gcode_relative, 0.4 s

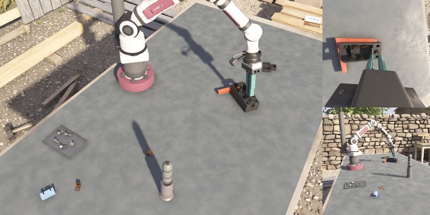R 446 -257 83, 6 -30 -95, 9 -95 31, 12. Camera -66 -1007 880, 13 67 -73, 98 -18 0

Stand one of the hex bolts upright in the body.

G91 G1 X-49.1 Y-71.1 Z10.5 A1.1 B1.1 C-3.9 S20.9
